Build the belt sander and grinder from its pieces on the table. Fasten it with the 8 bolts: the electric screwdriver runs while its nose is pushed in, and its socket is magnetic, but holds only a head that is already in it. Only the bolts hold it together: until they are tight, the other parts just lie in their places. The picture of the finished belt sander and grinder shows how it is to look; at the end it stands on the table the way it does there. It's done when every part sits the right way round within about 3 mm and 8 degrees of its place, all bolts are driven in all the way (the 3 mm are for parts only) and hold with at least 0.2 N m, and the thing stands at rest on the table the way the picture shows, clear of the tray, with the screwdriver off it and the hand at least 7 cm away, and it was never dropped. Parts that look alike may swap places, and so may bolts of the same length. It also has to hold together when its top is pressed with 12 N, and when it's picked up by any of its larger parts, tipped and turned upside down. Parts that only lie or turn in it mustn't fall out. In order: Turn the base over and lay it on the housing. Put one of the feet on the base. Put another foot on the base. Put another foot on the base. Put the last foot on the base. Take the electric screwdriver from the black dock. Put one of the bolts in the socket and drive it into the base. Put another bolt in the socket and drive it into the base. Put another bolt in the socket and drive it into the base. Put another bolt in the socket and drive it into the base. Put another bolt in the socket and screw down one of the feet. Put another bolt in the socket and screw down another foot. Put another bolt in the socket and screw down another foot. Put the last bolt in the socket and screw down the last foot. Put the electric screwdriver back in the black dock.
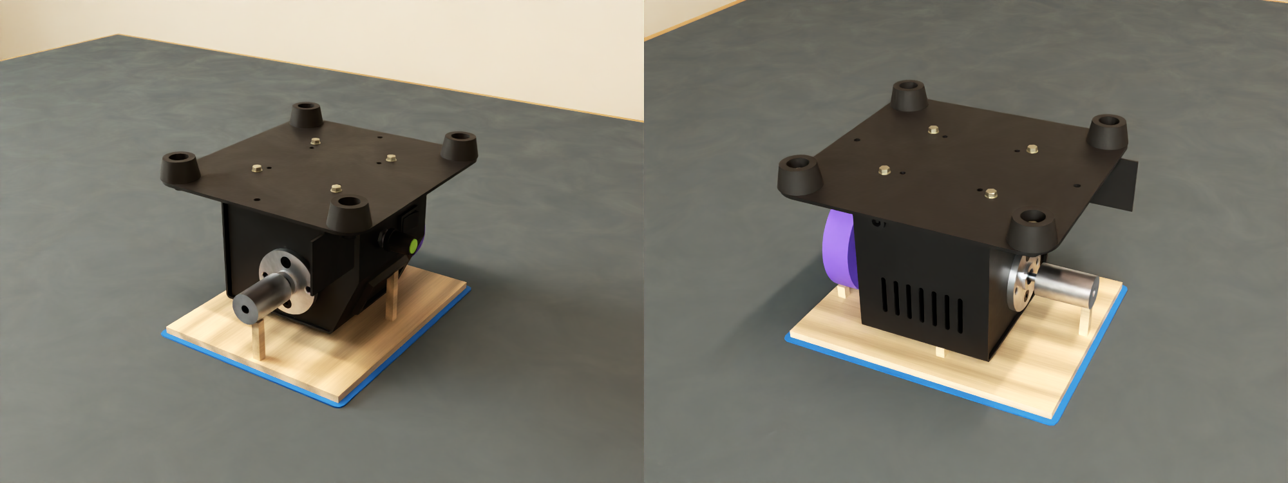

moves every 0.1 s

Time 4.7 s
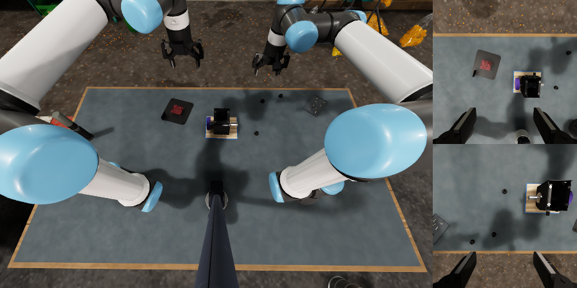C565 R556638405500600500400500501085 L469616391501600500600499499085

hold
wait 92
L498505501
L496513502500501500500
L492524504500503500500
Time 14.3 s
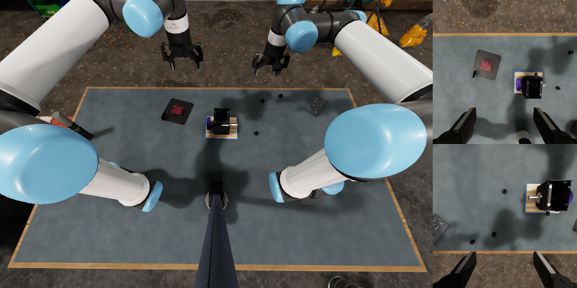C565 R556638405500600500400500501085 L468620392501600500600499498085

L489534505500504500500
L485541506500504500500
L483543507501505500497
L482544508501505500500
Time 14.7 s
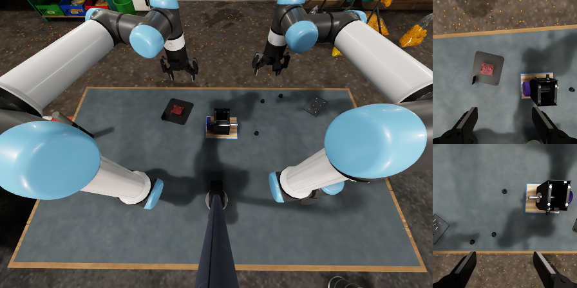C565 R556638405500600500400500501085 L462637395501600500600499491082

L483547508501505500500
L482547508501505500500
L480547508501506500500
L479547510501506500500
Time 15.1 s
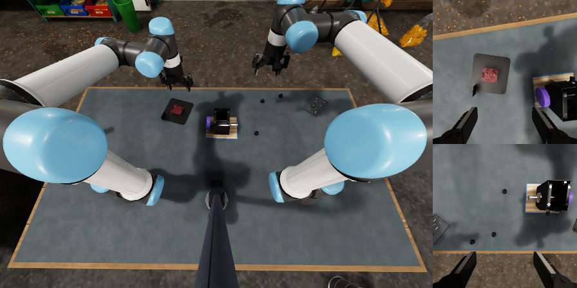C565 R556638405500600500400500501085 L454658399501600500598499483082

L480547512500505500497
L480548512500505500500
L480547511501505500496
L482543509501505501500
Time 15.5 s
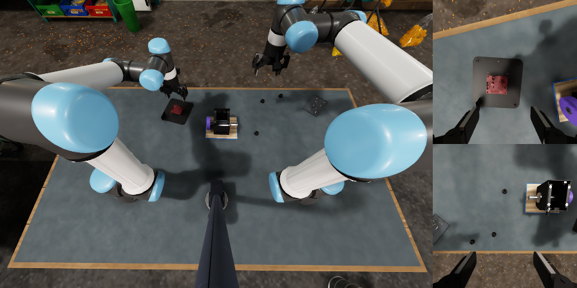C565 R556638405500600500400500501085 L445678404501600499597499475078

L485540508501504501500
L488532507501503500500
L493521505501502500500
L496511503
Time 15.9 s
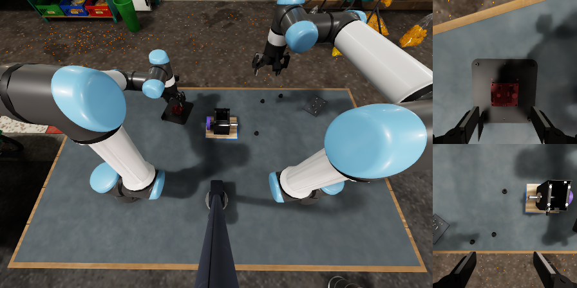C565 R556638405500600500400500501085 L441690406501600500596499471078

L499504502501501500500
hold
L500499500
hold
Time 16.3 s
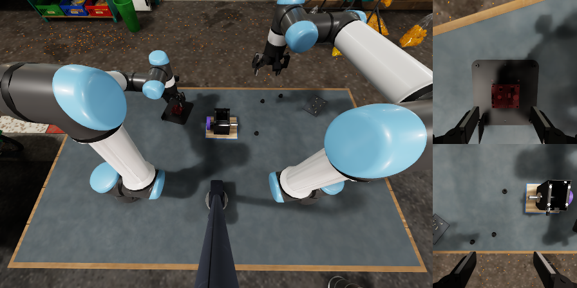C565 R556638405500600500400500501085 L440691407501600500596499470078

hold
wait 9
L500505499
L500513499
L501518499
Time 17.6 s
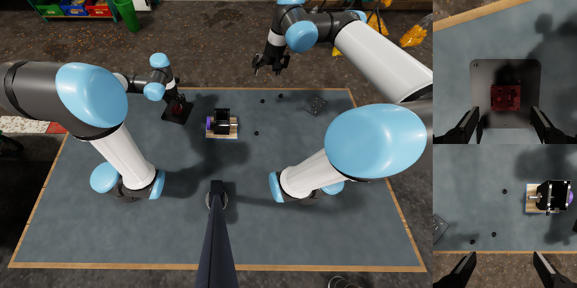C565 R556638405500600500400500501085 L440694406501600500596499471078

L501518500
L500517500500501500500
L500515500
L500514500
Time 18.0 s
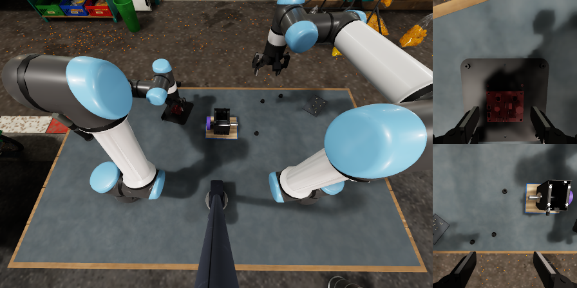C565 R556638405500600500400500501085 L441701406501600500595499470078

L500512500
L500509500
hold
hold
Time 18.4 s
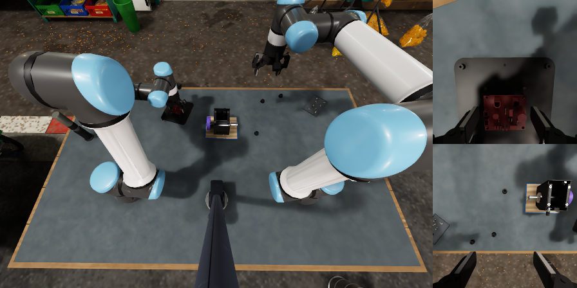C565 R556638405500600500400500501085 L441704406501600500595499470078

L500499500500500500460
L500500500500500500460
L500500500500500500460
L500500500500500501460
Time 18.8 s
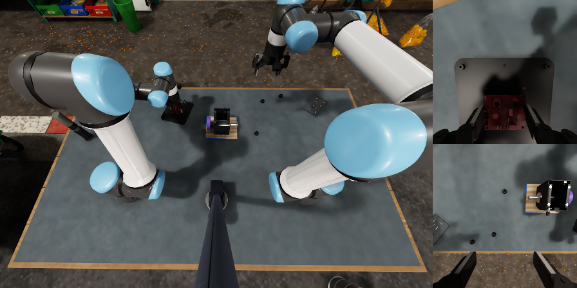C565 R556638405500600500400500501085 L441704406501600500595499470061

L500500500500500500490
L500500500500500500490
L500500500500500501490
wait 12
L500499500
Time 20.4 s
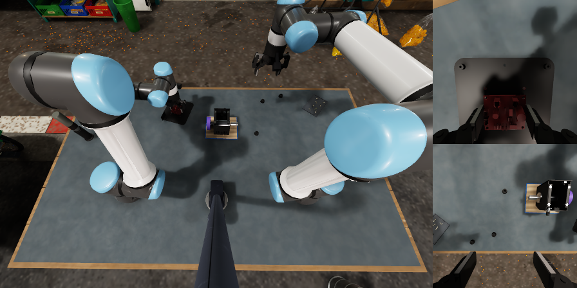C565 R556638405500600500400500501085 L441704406501600500595499470061

L500493500
L500484500
L501473500
L502465501500501500500
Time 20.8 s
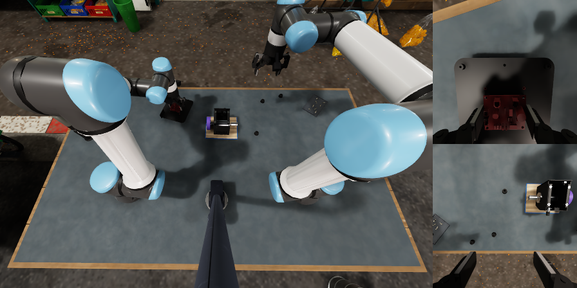C565 R556638405500600500400500501085 L441696406500600501595500470061

L504459500500503500500
L506458497500505500500
L511463492500510500500
L515471489500515500500
